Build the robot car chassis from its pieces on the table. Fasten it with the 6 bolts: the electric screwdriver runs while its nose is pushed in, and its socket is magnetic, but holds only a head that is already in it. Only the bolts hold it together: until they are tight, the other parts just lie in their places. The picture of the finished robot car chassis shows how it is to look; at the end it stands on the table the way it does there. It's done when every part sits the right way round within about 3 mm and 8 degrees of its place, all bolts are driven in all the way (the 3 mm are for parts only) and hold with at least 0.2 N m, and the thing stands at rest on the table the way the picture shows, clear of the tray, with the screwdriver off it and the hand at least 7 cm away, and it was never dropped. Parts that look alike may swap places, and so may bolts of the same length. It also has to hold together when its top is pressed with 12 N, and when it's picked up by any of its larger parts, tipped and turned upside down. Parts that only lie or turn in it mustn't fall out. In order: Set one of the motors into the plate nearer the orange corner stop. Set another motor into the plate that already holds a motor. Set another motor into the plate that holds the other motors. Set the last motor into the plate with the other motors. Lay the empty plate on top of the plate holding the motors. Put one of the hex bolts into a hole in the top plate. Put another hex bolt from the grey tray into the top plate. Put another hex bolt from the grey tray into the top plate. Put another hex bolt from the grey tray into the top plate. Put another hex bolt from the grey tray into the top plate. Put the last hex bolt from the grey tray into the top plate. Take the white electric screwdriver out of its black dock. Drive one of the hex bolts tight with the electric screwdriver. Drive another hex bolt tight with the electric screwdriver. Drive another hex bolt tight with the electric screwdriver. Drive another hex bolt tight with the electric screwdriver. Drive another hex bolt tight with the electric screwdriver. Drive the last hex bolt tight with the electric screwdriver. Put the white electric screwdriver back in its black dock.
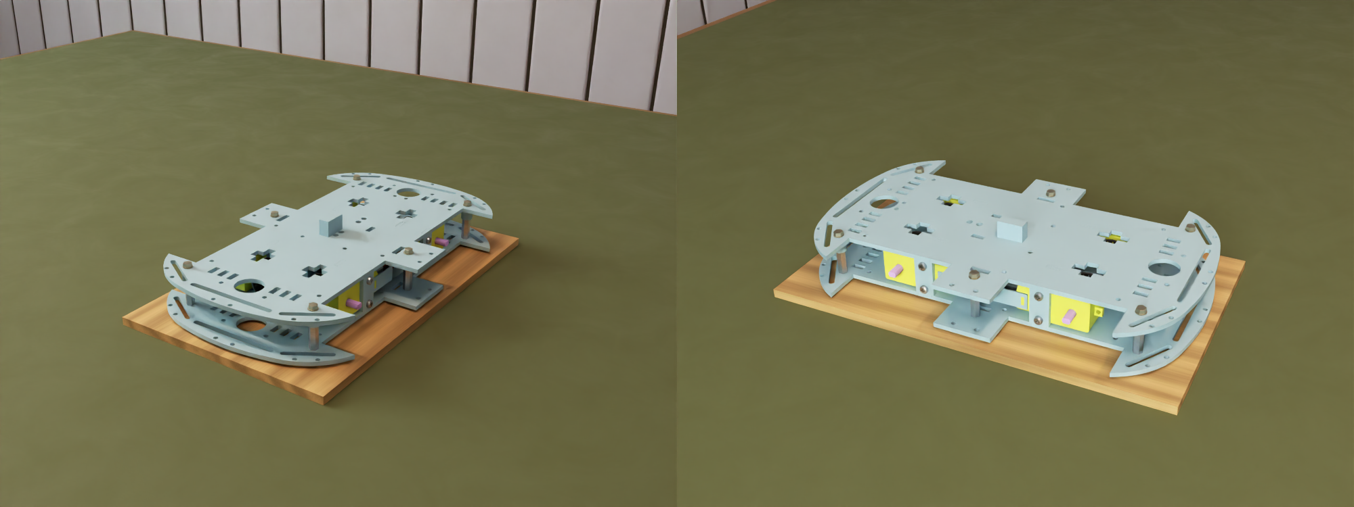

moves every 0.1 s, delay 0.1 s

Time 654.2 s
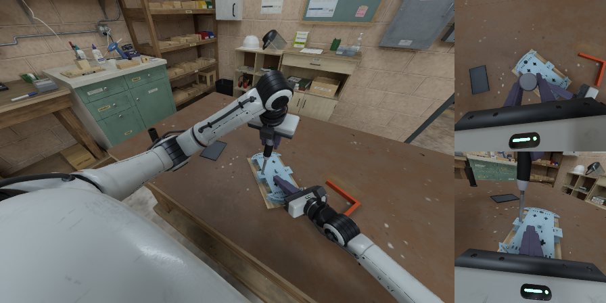C543 R549626349465534587593500538000e599588221 L539590359523589541587500451034e461572328 E533543

hold
hold
hold
L500506500
hold
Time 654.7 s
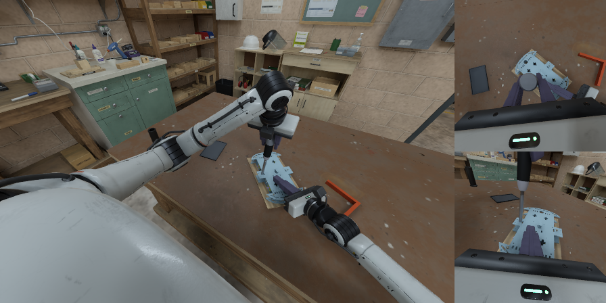C543 R549626349465534587593500538000e599588221 L539590359523589541587500451034e461572328 E533543

hold
hold
L500506501
hold
hold
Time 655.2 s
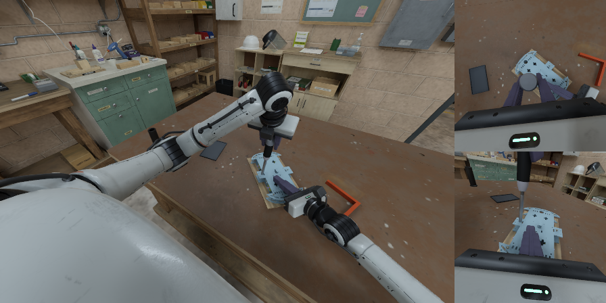C543 R549626349465534587593500538000e599588221 L539590359522588541588500452034e461572328 E533543

hold
hold
hold
hold
hold
L500506501
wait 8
Le524533473
hold
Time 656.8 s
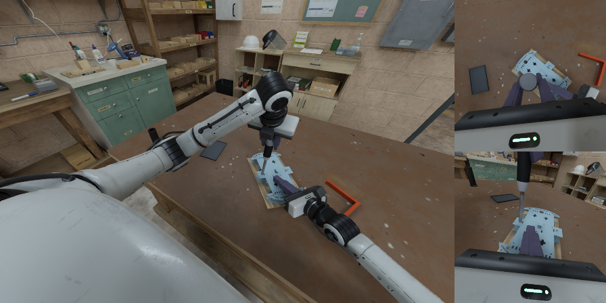C543 R549626349465534587593500538000e599588221 L539590359523589541587500451034e461572328 E533543

hold
hold
hold
hold
hold
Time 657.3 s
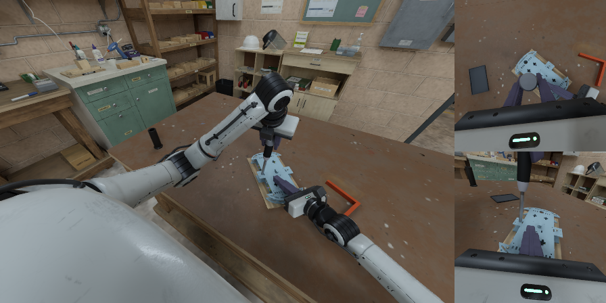C543 R549626349465534587593500538000e599588221 L539590359523588541587500451034e467580321 E533543

hold
hold
hold
hold
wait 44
L500503500
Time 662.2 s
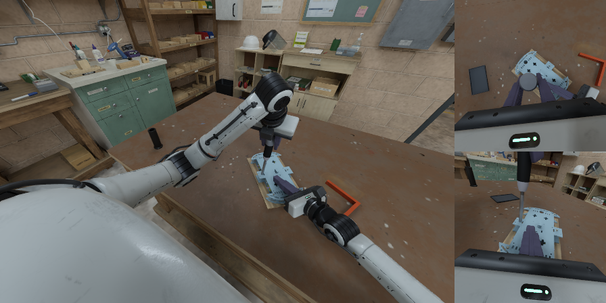C543 R549626349465534587593500538000e599588221 L539590359523588541587500451034e467580321 E533543

L500496501
L500490502
L499485504e500486509
L498483510e493479515
L496490522e486478517
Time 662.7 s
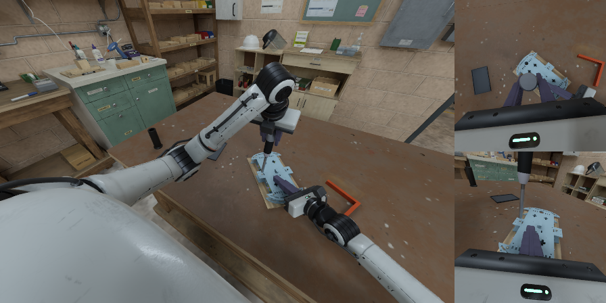C543 R549626349465534587593500538000e599588221 L538585361522589541587500451034e467574325 E533543

L495495533e482476517
L495496540
L495496539
L496499533
L497503524
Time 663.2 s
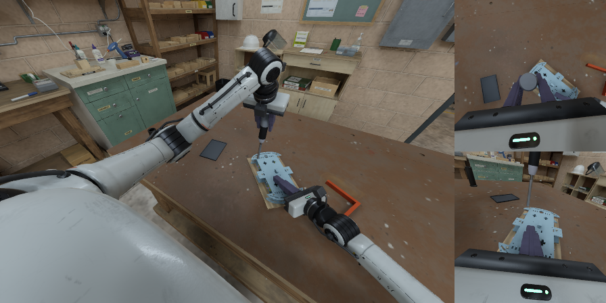C543 R549626349465534587593500538000e599588221 L535583380522589540587500451034e462565331 E533543

L498508513
L499509504
hold
L500500500
hold
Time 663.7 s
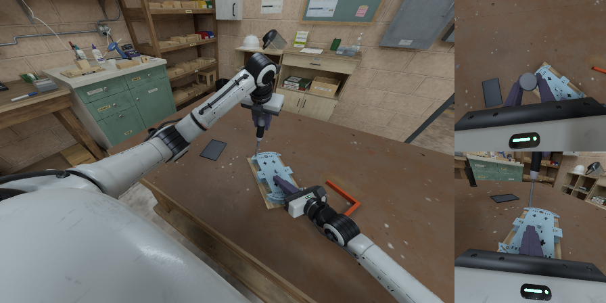C543 R549626349465534587593500538000e599588221 L535586384522589541587500451034e461566331 E533543

hold
hold
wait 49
L501500500
L501502502
L502503503
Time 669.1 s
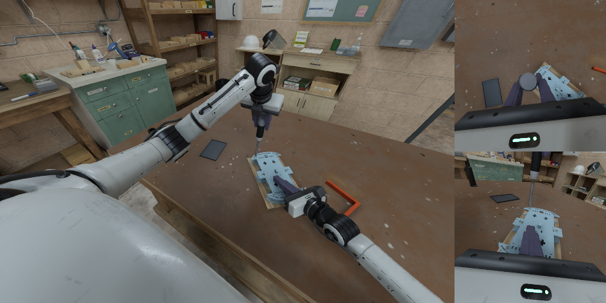C543 R549626349465534587593500538000e599588221 L535587384523589541587500451034e461566331 E533543

hold
L501501500
hold
L501500500
L501499501
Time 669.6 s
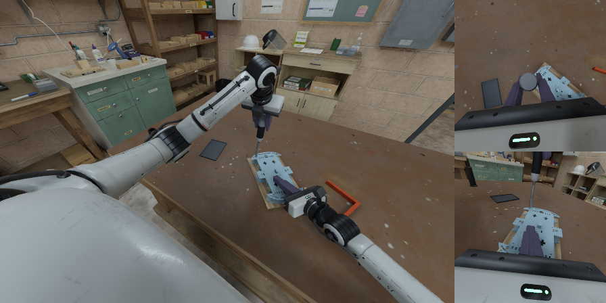C543 R549626349465534587593500538000e599588221 L536588384523589541587500451034e461566330 E533543

L500500502
L499500502
L498500501
L498500499
L498500498
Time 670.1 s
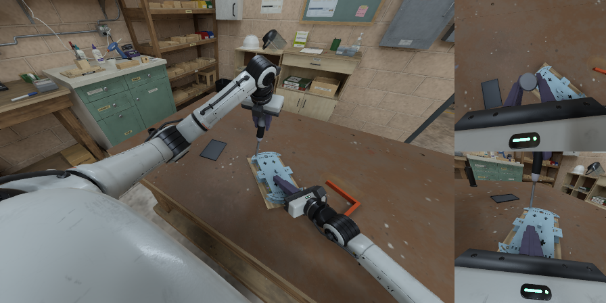C543 R549626349465534587593500538000e599588221 L535588385523589541587500451034e461566330 E533543

L499500497
L501500497
L503500499
L504500500500500500500
L503500502
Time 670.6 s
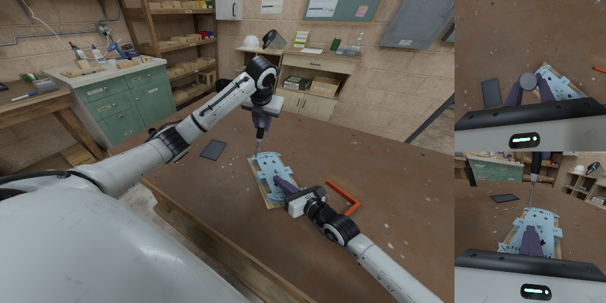C543 R549626349465534587593500538000e599588221 L536588384522589541587500451034e461566330 E533543

L501500503
L499500504
L497500503
L496500501
L497500499
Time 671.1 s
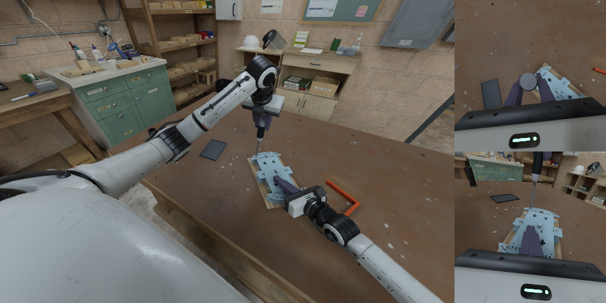C543 R549626349465534587593500538000e599588221 L535588385523588541587500451034e461566330 E533543

L500500498
L502500498
hold
hold
hold
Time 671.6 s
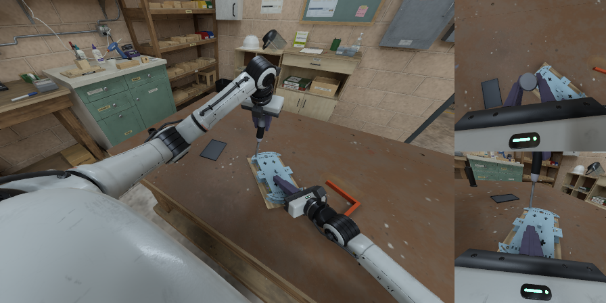C543 R549626349465534587593500538000e599588221 L535588384522588541587500451034e461566330 E533543

hold
Le513513491
hold
hold
hold
hold
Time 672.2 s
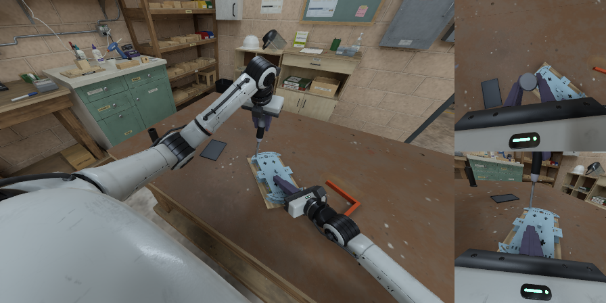C543 R549626349465534587593500538000e599588221 L535588384522589541587500451034e464570328 E533543

hold
hold
hold
hold
hold
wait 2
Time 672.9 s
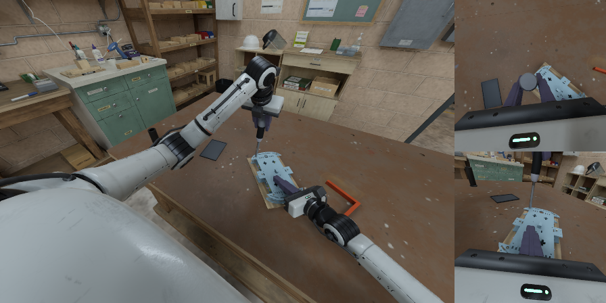C543 R549626349465534587593500538000e599588221 L535588384522588541587500451034e464570328 E533543

hold
hold
hold
hold
hold
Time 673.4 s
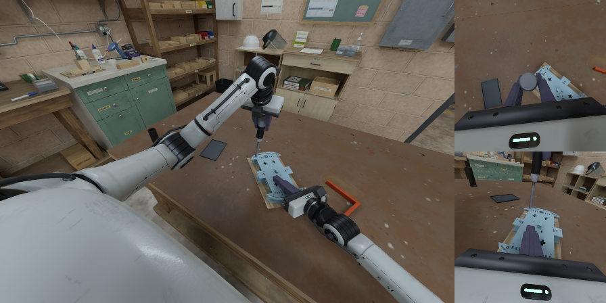C543 R549626349465534587593500538000e599588221 L535588384523588541587500451034e464570328 E533543

hold
hold
hold
hold
hold
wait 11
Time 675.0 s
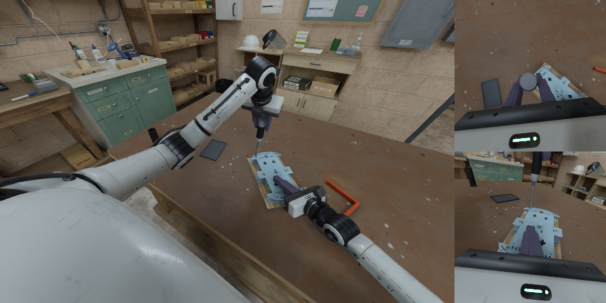C543 R549626349465534587593500538000e599588221 L535588384523588541587500451034e464570328 E533543

hold
hold
hold
hold
hold
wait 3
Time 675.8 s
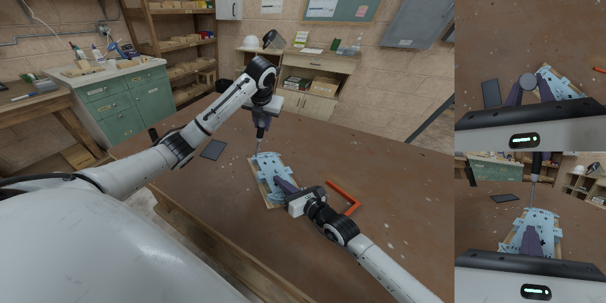C543 R549626349465534587593500538000e599588221 L535588384523588541587500451034e464570328 E533543

hold
hold
hold
hold
hold
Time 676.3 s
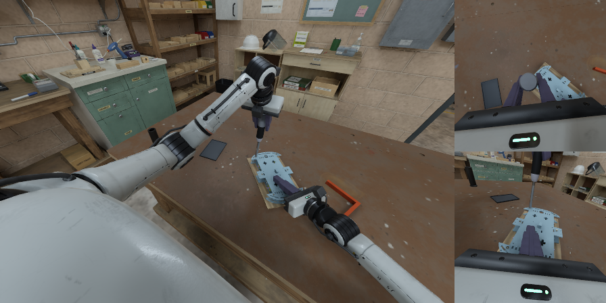C543 R549626349465534587593500538000e599588221 L535588384523588541587500451034e464570328 E533543

hold
hold
hold
hold
hold
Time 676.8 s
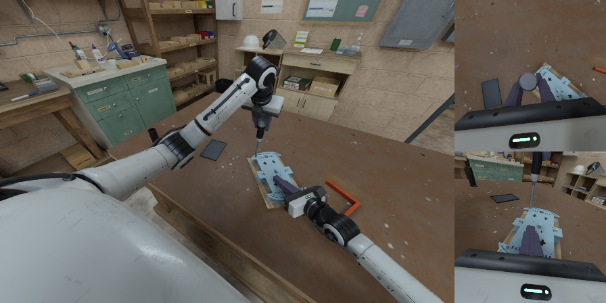C543 R549626349465534587593500538000e599588221 L535588384523588541587500451034e464570328 E533543

hold
L500502500
L500504500
L500506500
L500505501
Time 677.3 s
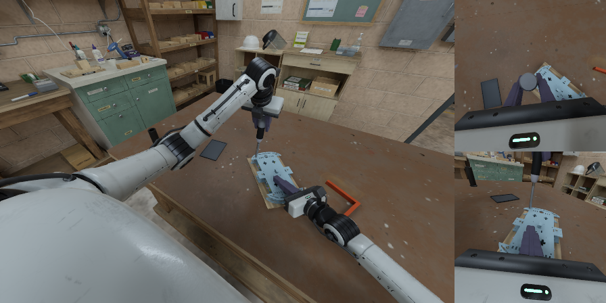C543 R549626349465534587593500538000e599588221 L535589385523588541587500451034e464570328 E533543

L501505501
L501506501
hold
L500506501
hold
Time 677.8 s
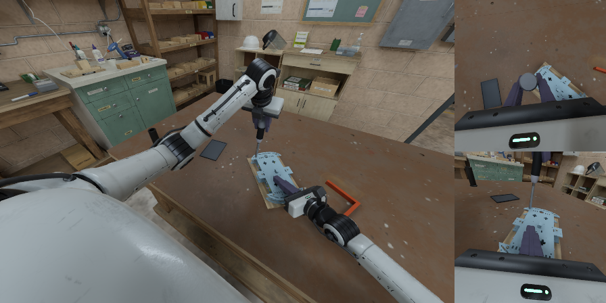C543 R549626349465534587593500538000e599588221 L536589385522589541587500451034e464570328 E533543

hold
hold
L500506500
hold
L500506501
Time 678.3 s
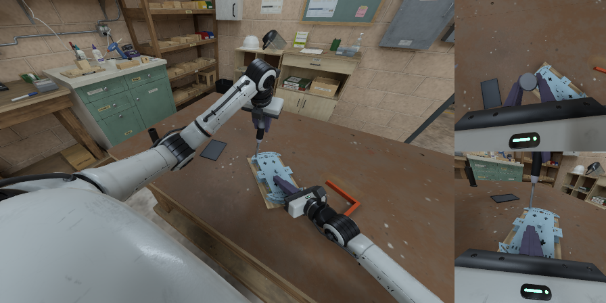C543 R549626349465534587593500538000e599588221 L535589385522588541587500451034e464570328 E533543

hold
L500506501
hold
hold
L501507501
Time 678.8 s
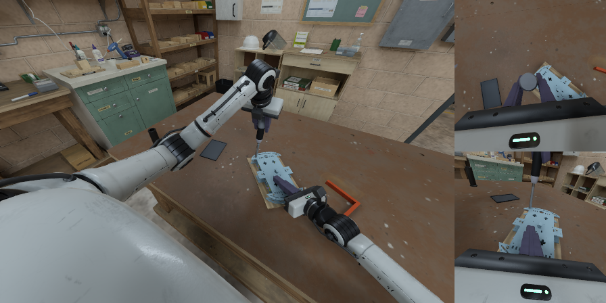C543 R549626349465534587593500538000e599588221 L535590385523588541587500451034e464570328 E533543

hold
hold
hold
hold
L500507501
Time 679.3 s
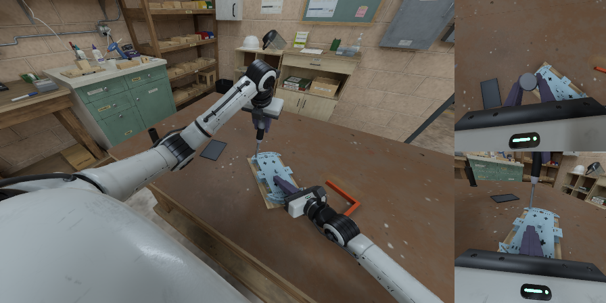C543 R549626349465534587593500538000e599588221 L536590385522589541587500451034e464570328 E533543

hold
hold
hold
hold
L500507501
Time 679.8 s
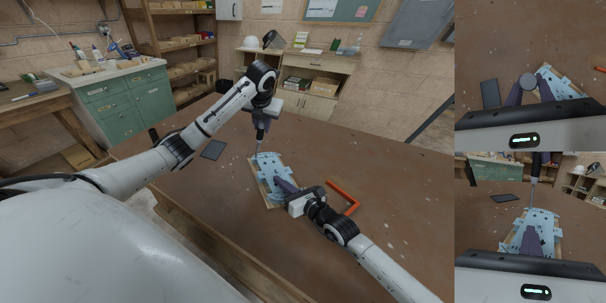C543 R549626349465534587593500538000e599588221 L535590385522589541587500451034e464571328 E533543

hold
hold
hold
hold
hold
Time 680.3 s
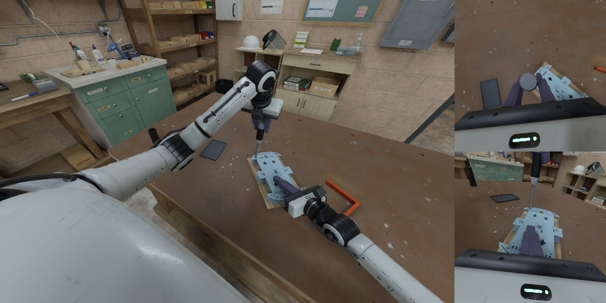C543 R549626349465534587593500538000e599588221 L535590385522588541587500451034e464571328 E533543

hold
L500507500
hold
hold
L501506501
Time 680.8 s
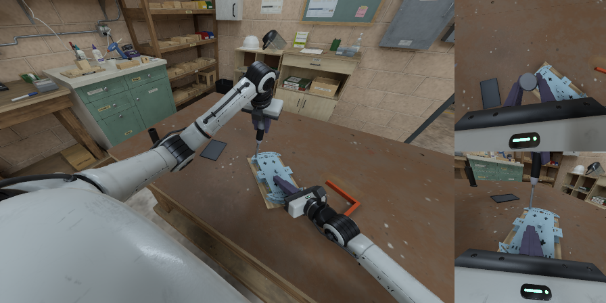C543 R549626349465534587593500538000e599588221 L535590385522588541588500452034e464571328 E533543

hold
L501507501
hold
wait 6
Le519520483
hold
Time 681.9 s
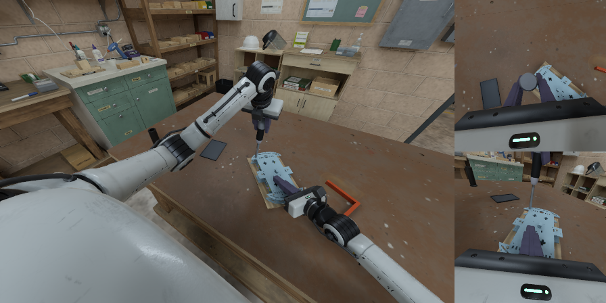C543 R549626349465534587593500538000e599588221 L536590385523588541587500451034e468574325 E533543

hold
hold
hold
hold
hold
hold
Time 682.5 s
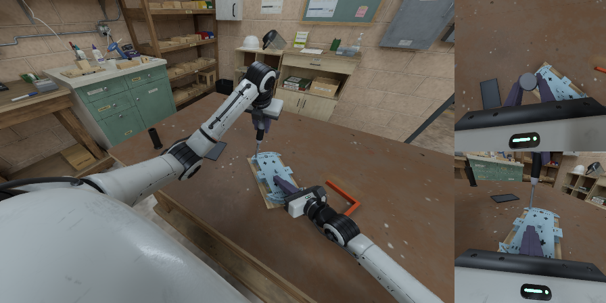C543 R549626349465534587593500538000e599588221 L536590385522588541587500451034e469575324 E533543

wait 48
L500502500
R501507499 L499495500
L500490501
L503484501
L512483502
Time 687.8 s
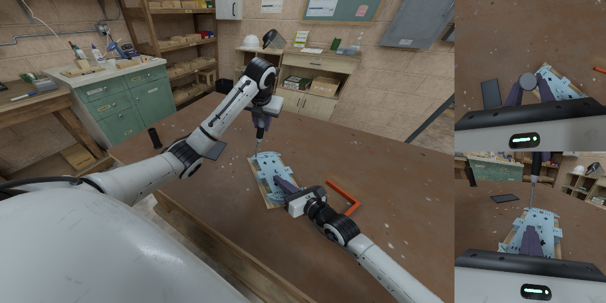C543 R549626348465534587593500538000e599588221 L535587385523588541587500451034e470574324 E533543

L525491504
L535495506501500500500
L541496507501500499500
L539497507
L532498505501500499500
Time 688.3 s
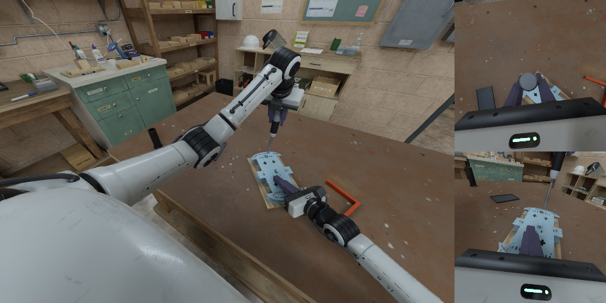C543 R549626349465534587593500538000e599588221 L554583388522589541587500452034e485560323 E533543

L522502503
L511508502
L504509501
hold
L501500500
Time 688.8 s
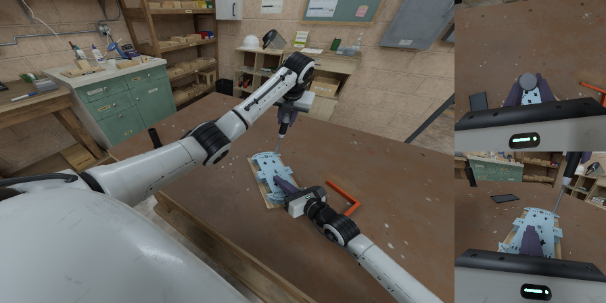C543 R549626348465534587593500538000e599588221 L560586389523588542587500451034e488558321 E533543

hold
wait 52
L501502502
L502504503
hold
L501500500
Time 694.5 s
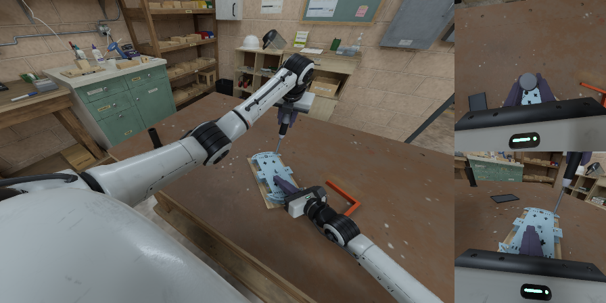C543 R549626348465534587593500538000e599588221 L561587389523588541587500451034e489558321 E533543

L501500500
hold
L501500501
L500499502
L499500502
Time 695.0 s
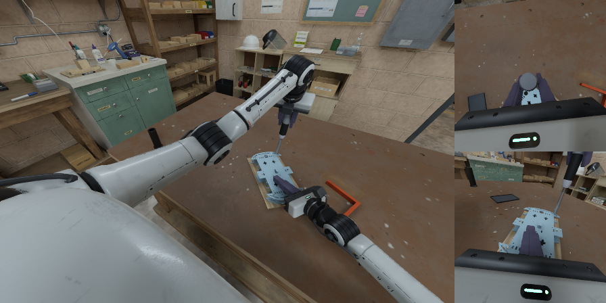C543 R549626348465534587593500538000e599588221 L561588390523588542587500451034e489557321 E533543

L498500501
L498500499
L498500498
L499500498
L501500498
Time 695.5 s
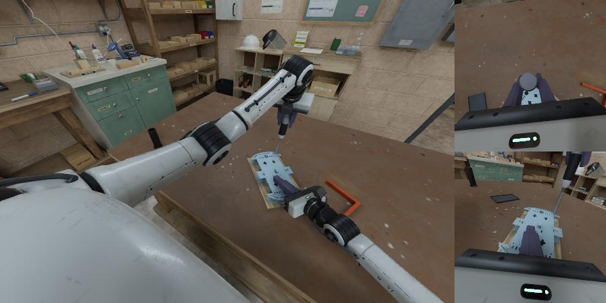C543 R549626349465534587593500538000e599588221 L560588390523588542587500451034e488558321 E533543

L503500498
L503500500
L502500502
L501501503
L500501503
